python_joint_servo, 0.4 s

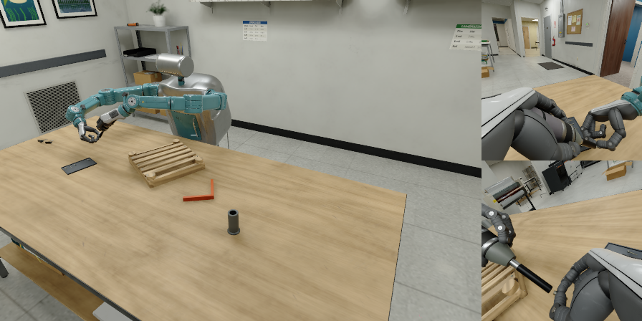R joints 107 49 -90 67 141 -64 15, 639 -201 108, -45 76 -47, 89 33 -32, 0, tips 18 39 105, 19 52 108, 7 45 62. L joints 125 15 -95 84 82 -38 82, 640 -120 199, -9 -67 -74, -98 20 -6, 25, tips 18 -27 123, 23 -67 124, 5 -67 124. Torso joints 106. Base. Camera 1487 1180 761, -75 -45 -49, -50 87 -2
right.servo_j([1.870, 0.861, -1.565, 1.176, 2.468, -1.115, 0.256])
right.gripper.move(0.000)
right.move_thumb(0.018, 0.039, 0.105)
right.move_index(0.019, 0.052, 0.108)
right.move_middle(0.007, 0.045, 0.062)
left.servo_j([2.180, 0.262, -1.659, 1.465, 1.430, -0.656, 1.426])
left.gripper.move(0.025)
left.move_thumb(0.018, -0.027, 0.123)
left.move_index(0.023, -0.067, 0.124)
left.move_middle(0.005, -0.067, 0.124)
torso.move(0.106)
base.move(0.000, 0.000, 0.000)

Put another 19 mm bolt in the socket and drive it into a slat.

right.servo_j([1.870, 0.861, -1.565, 1.177, 2.468, -1.115, 0.256])
right.move_thumb(0.019, 0.043, 0.103)
right.move_index(0.020, 0.048, 0.105)
right.move_middle(0.007, 0.045, 0.063)
left.servo_j([2.173, 0.251, -1.663, 1.460, 1.413, -0.650, 1.439])
left.gripper.move(0.009)
left.move_thumb(0.019, -0.058, 0.111)
left.move_index(0.021, -0.051, 0.118)
left.move_middle(0.006, -0.053, 0.118)
